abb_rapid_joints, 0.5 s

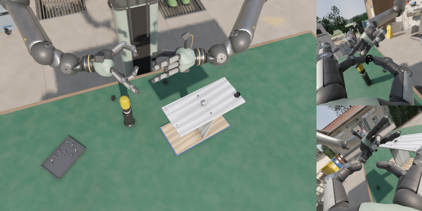R joints -23 43 1 119 -49 33 142, 367 -121 1041, 26 97 0, 85 -23 -47, 30, tips 0 -25 129, 23 103 129, 0 23 130, -23 102 129. L joints 27 35 -51 102 -48 31 97, 380 -76 1041, -22 -97 -3, -91 22 -37, 16, tips 0 18 129, 23 -91 138, 0 -15 130, -23 -87 141. Torso joints 837. Base. Camera 863 -233 1634, -46 18 -87, 33 94 2
T_ROB_R: MoveAbsJ [-23.2,43.5,1.2,118.6,-49.1,32.7,142.0], vmax, fine, tool0;
T_ROB_R: g_MoveTo 30.1;
T_ROB_R: Set_thumb [0.0,-24.9,128.9];
T_ROB_R: Set_index [23.0,102.5,129.2];
T_ROB_R: Set_middle [0.0,22.9,130.5];
T_ROB_R: Set_ring [-23.0,102.5,128.9];
T_ROB_L: MoveAbsJ [26.7,34.9,-50.6,102.0,-48.3,31.0,97.1], vmax, fine, tool0;
T_ROB_L: g_MoveTo 15.6;
T_ROB_L: Set_thumb [0.0,18.3,129.1];
T_ROB_L: Set_index [23.0,-91.4,138.4];
T_ROB_L: Set_middle [0.0,-15.1,129.9];
T_ROB_L: Set_ring [-23.0,-87.3,141.1];
Set_torso [837.3];
Set_base [0.0,0.0,0.0];

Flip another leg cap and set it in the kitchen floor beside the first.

T_ROB_R: MoveAbsJ [-23.1,46.5,1.3,118.1,-50.6,34.3,139.7], vmax, fine, tool0;
T_ROB_R: g_MoveTo 29.7;
T_ROB_R: Set_thumb [0.0,-25.5,128.8];
T_ROB_R: Set_index [23.0,102.8,129.6];
T_ROB_R: Set_middle [0.0,22.8,130.6];
T_ROB_R: Set_ring [-23.0,102.2,129.1];
T_ROB_L: MoveAbsJ [33.8,36.4,-55.8,100.2,-51.9,33.9,81.2], vmax, fine, tool0;
T_ROB_L: g_MoveTo 0.7;
T_ROB_L: Set_thumb [0.0,15.9,127.5];
T_ROB_L: Set_index [23.0,-92.3,137.9];
T_ROB_L: Set_middle [0.0,-10.2,127.9];
T_ROB_L: Set_ring [-23.0,-91.2,137.5];
